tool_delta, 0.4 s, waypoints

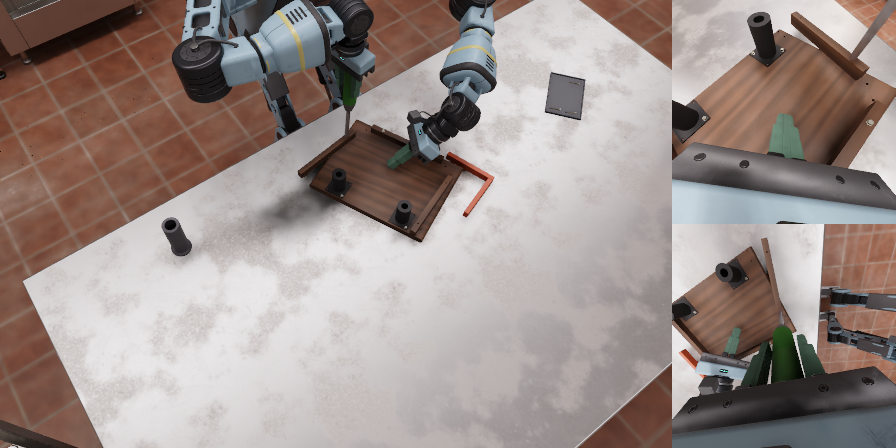R 35 992 907, 0 100 1, -70 -1 71, 36. L 151 1169 818, -70 69 -21, -4 25 97, 0. Base. Camera 1961, 1 88 48, 100 -1 0

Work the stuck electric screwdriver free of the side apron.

R499499502500500511499 L499499501500500500501 B500500500
